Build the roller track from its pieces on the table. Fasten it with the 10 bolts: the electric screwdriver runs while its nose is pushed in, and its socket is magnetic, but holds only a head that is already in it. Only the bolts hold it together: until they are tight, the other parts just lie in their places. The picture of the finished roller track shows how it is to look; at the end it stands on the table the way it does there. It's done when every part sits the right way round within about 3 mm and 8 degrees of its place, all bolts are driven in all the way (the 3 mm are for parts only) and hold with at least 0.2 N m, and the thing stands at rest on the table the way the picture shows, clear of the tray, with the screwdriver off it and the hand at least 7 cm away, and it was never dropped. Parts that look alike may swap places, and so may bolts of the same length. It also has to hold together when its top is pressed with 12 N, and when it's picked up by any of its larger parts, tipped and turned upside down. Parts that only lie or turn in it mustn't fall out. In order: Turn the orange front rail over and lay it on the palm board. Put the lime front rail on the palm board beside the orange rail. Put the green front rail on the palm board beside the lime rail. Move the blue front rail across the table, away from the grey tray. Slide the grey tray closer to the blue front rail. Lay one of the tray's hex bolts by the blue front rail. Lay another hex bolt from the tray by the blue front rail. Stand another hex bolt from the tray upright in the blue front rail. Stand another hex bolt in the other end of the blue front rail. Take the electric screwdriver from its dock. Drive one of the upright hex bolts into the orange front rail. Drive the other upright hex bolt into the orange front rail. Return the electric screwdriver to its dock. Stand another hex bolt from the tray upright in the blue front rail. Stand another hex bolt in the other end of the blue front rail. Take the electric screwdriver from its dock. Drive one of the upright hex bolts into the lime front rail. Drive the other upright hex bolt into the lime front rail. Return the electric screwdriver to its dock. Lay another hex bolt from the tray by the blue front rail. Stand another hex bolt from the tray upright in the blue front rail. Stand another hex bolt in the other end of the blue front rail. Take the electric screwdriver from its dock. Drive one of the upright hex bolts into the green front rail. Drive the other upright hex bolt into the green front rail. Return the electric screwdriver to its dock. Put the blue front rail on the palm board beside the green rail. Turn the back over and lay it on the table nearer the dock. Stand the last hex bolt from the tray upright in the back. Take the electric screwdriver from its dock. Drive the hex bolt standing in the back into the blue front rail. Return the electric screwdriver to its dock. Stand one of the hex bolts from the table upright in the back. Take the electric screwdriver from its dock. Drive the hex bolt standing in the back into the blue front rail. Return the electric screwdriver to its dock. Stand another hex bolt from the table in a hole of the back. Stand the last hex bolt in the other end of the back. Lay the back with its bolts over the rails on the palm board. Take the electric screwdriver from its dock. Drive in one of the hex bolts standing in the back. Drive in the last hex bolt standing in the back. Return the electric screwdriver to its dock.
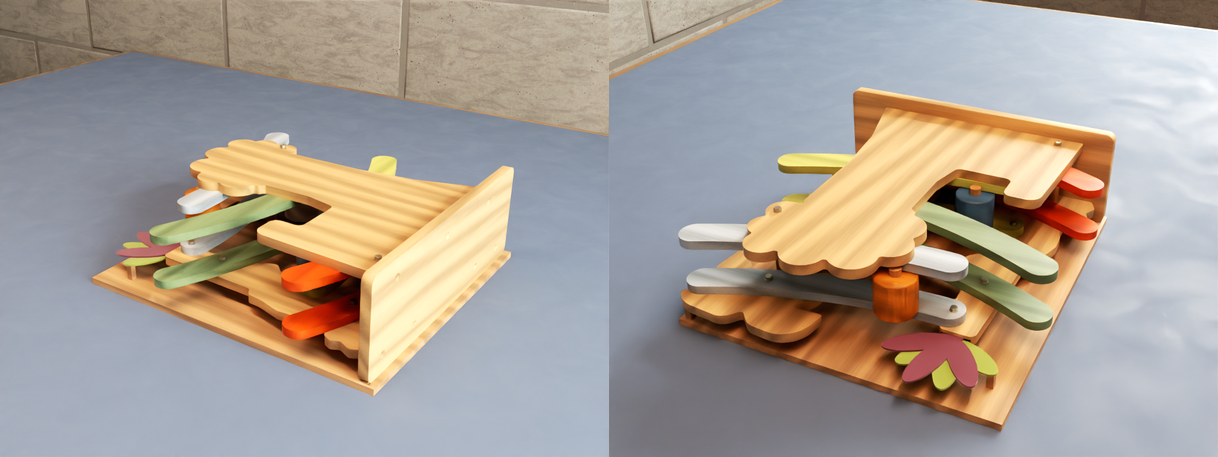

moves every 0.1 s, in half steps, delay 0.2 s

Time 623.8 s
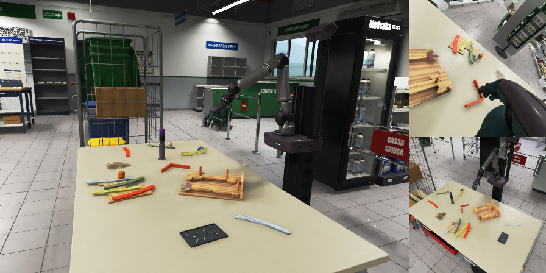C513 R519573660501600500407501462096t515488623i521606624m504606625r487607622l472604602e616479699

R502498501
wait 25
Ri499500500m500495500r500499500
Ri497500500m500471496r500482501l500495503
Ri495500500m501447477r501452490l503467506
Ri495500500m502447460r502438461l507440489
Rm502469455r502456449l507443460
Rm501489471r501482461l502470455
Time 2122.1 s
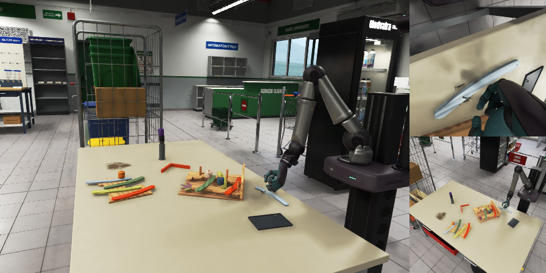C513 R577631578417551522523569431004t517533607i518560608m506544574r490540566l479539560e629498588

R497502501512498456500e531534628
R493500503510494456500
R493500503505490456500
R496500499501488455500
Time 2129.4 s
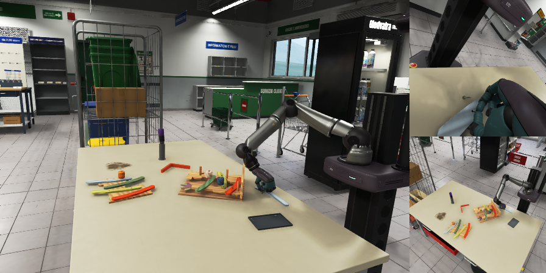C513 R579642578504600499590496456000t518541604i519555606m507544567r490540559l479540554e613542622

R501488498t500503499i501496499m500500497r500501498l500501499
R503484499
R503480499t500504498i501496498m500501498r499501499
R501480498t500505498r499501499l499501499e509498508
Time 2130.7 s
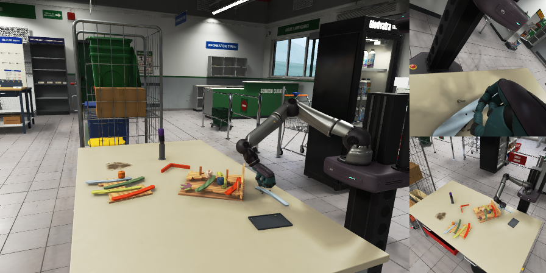C513 R579637578503600499590496456000t518541605i519554607m507545563r490543556l478542551e616541624

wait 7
R503498499t501504498i501496497
R502494497502498501500t501503499i501496498
R503488492504500505500i501497498
R502482489508502510500t500502499
R503480488513506516500m500500501
R502478487519510522500r500500501l501500501
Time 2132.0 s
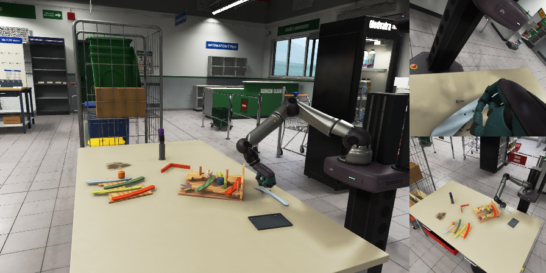C513 R579635577501600501590499456000t518541605i519554607m507545563r490543556l478542551e616538623

R502482487521514526500
R502484487522516529500m500500501
R504488491519516529500r500500501
R502492494517516528500
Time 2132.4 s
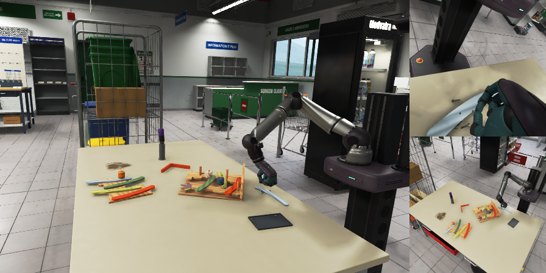C513 R578632576488598513585517450000t518541605i519554607m507545564r490543557l479542552e619529621

R501494496514514526500
R499494497512512525500m500500501
R499494497510510525500
R500494500508508524500l500499501
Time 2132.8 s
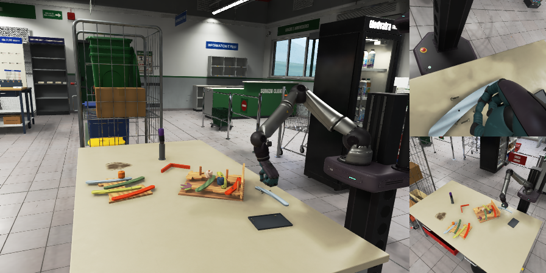C513 R577631575476594523577533446000t518541605i520554607m507545564r490543558l479542552e622522618

R500494500508506524500
R500496500507506522500t501502499
R500496500505506522500
R499496502503506521500
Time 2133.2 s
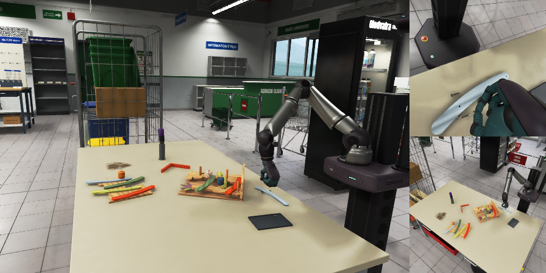C513 R576630575463588531568548445000t518541605i520554607m507545565r490543558l478541553e626515615

R499496502501504520500
R497496501502504518500
R497496501502504518500
R497498501501502517500
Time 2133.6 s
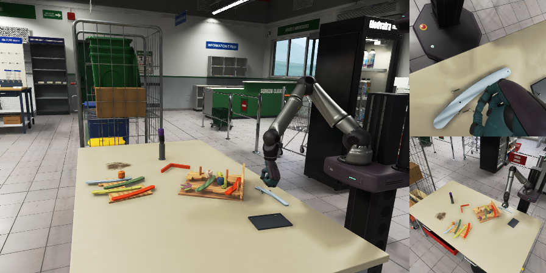C513 R575630576453582533560557444000t518541605i520554607m507545565r490543558l478541553e629510612

R497498501501502517500
R498498499499502516500
R498498499499502516500
R498498499499500516500
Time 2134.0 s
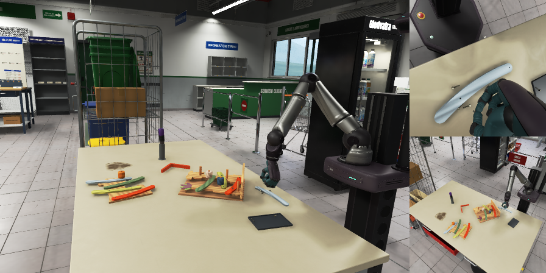C513 R574629576446577535553563443000t518541605i520554607m507545565r490543558l478541553e631507609

R498498499497500515500
R500498500497500515500
R500498500496500514500
R502498501497500512500
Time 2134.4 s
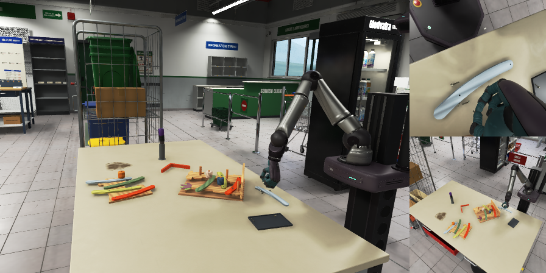C513 R573629576439572534547567442000t518541605i520554607m507545565r490543558l478541553e632504607

R502500501497500512500
R501498503497500512500
R502498501497498512500
R500498500496498509500
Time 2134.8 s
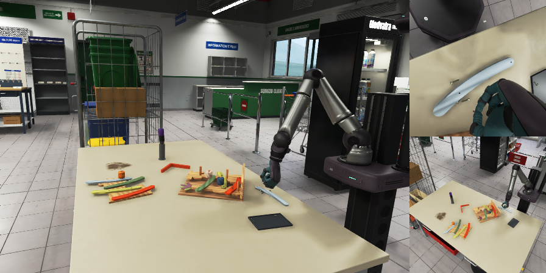C513 R573629576434568533541569441000t518541605i520554607m507545565r490543558l478541553e633502604

R500498500496498509500
R499500502495500508500
R499498502496498509500
R500498500496498507500
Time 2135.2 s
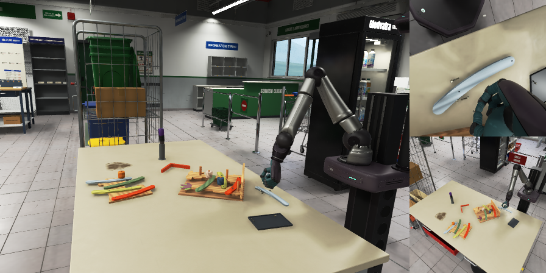C513 R573628576430564531538570440000t518541605i520554607m507545565r490543558l478541553e634500601

R500498500497498508500
R500500500496498507500
R503502499e489486455
R503502499495498504500e489484437
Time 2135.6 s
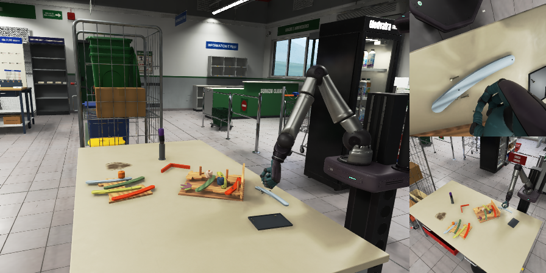C513 R572628576427562529535570438000t518541605i520554607m507545565r490543558l478541553e634498596

R503502499494498506500e484480411
R502498501493498507500e485484399
R501496503491496511500e486490419
R499496504488496514500
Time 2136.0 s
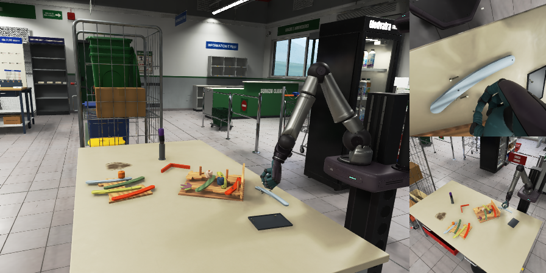C513 R572629576425561526534569437000t518541605i520554607m507545565r490543558l478541553e632496588

R499498504486494515500
R501500503484492513500
R501500503485492512500
R502502501485492509500
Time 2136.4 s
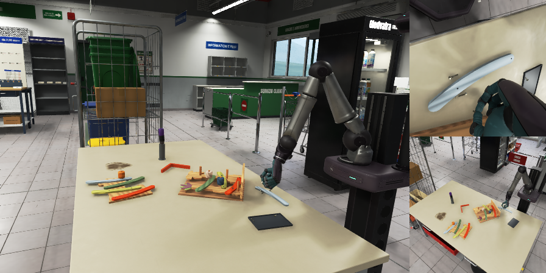C513 R572628576419556519531567432000t518541605i520554607m507545565r490543558l478541553e629495579

R503502502486492507500
R503502502485492505500
R505502503486492503500
R505502503486492500500
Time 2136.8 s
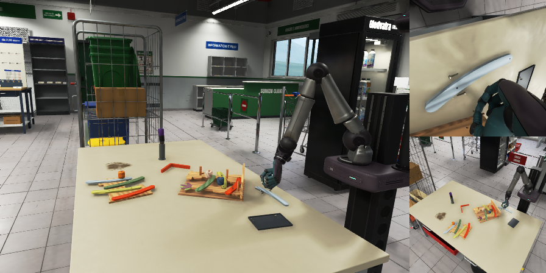C513 R572629576416554511531563429000t518541605i520554607m507545565r490543558l478541553e628496582

R505502503486492500500
R505502503486492500500
R508502503487492498500
R507502504487492498500
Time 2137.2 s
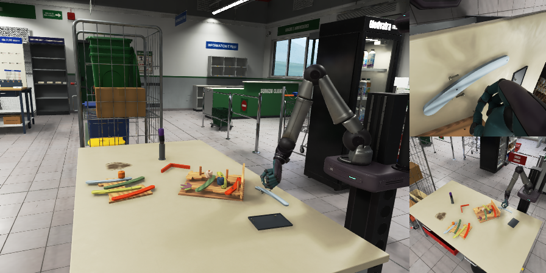C513 R572629576416554502534556424000t518541605i520554607m507545565r490543558l478541553e627499587

R505502503488494497500
R505504503488494497500
R505504503488494497500
R505504503489494495500
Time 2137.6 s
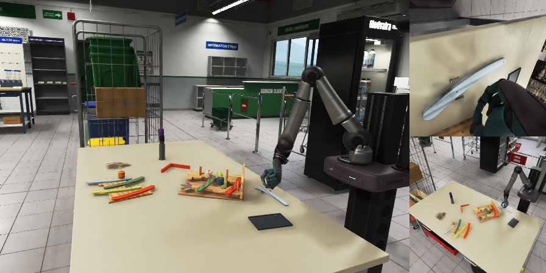C513 R573630576417555494538550422000t519541605i520554607m507545565r490543558l478541553e625500590

R505502503487492494500
R505502503487492494500
R506502506488494492500
R507502504488494492500
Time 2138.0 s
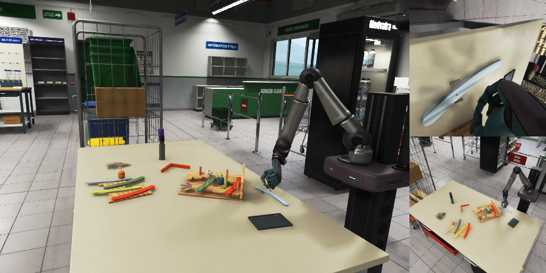C513 R574630576419557486543542420000t519541605i520554607m507545565r490543558l478541553e624502592

R507502504488494490500
R507504504488494490500
R507504504488494490500
R506504506488494490500
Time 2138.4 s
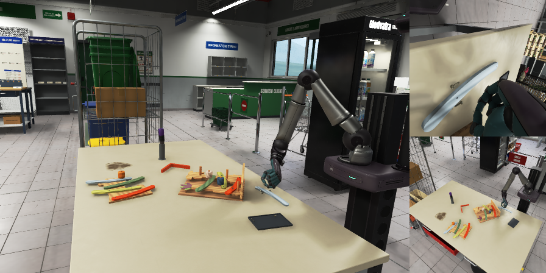C513 R575631577423560479548534419000t519541605i520554607m507545565r490543558l478541553e622505594

R506504506487494487500
R508504505488494485500
R508504505488494485500
R508504505488494485500
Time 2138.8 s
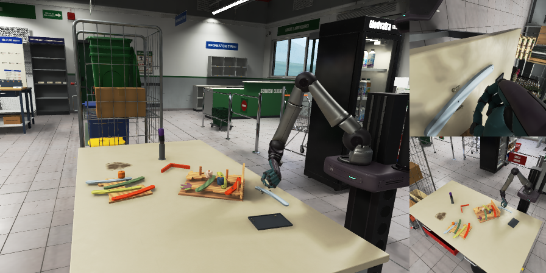C513 R576632577428564472553524419000t519541605i520554607m507545565r490543558l478541553e620507595

R507504507488494482500
R504504508488494482500
R503508507489496481500
R502512508490496482500
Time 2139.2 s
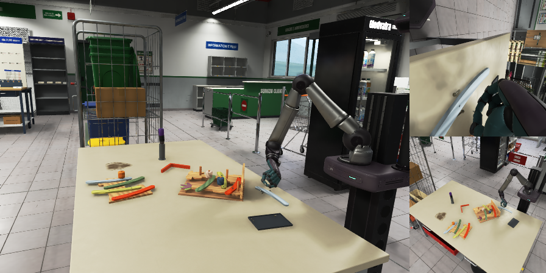C513 R577633578436568465558513419000t519541605i520554607m507545565r490543558l478541553e617511596

R503516507493498486500
R501516506495498489500
R502512501
hold
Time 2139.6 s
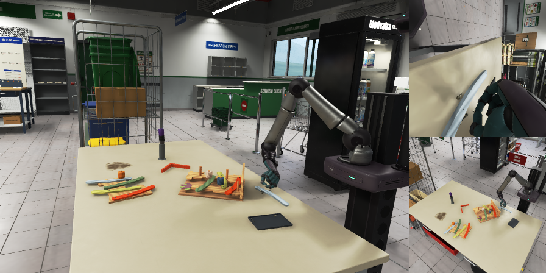C513 R578636579443572460560503420000t519541605i520554607m507545565r490543558l478541553e613515597

hold
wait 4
R503502499
R503504499
hold
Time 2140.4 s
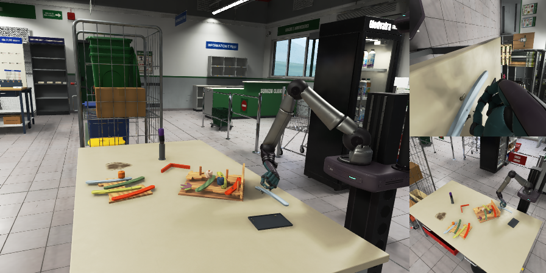C513 R578637579444572459560502420000t519541605i520554607m507545565r490543558l478541553e613516598

R500502500
hold
hold
hold
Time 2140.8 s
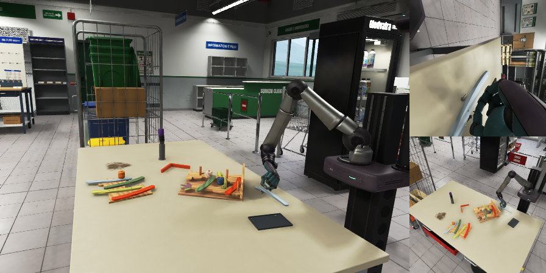C513 R577638579444572459560502420000t519541605i520554607m507545565r490543558l478541553e612516598

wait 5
R503498499499500502500
R504498501495500504500
R503500502492500509500
R504502505488500514500
R504502505486500517500
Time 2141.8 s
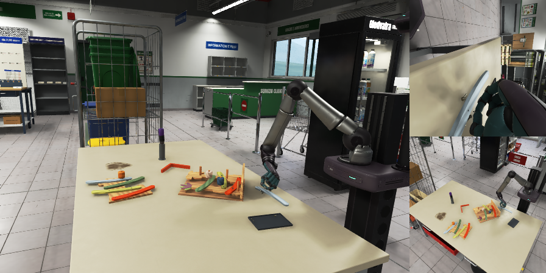C513 R578638579443570458560501420000t519541605i520554607m507545565r490543558l478541553e612517599

R504502505484500521500
R505502503483500522500
R505504503483500522500
R507504504484500521500
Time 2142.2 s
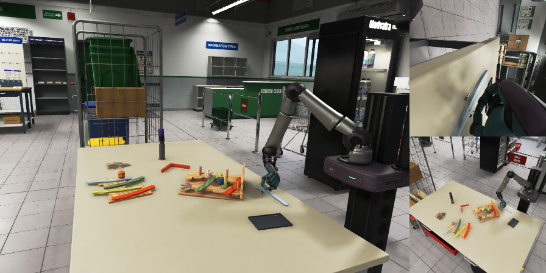C513 R578638580435559452560501420000t519541605i520554607m507545565r490543558l478541553e613521606

R505502503486498517500
R503502502490498512500
hold
R503500499498500503500
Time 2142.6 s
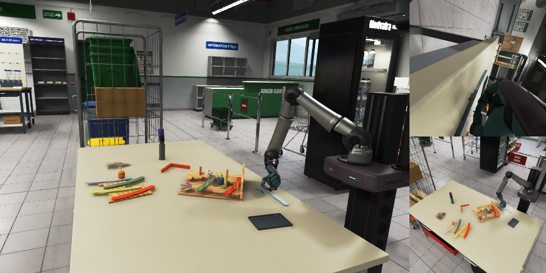C513 R578638580430548447560501420000t519541605i520554607m507545565r490543558l478541553e614526612

hold
hold
hold
hold
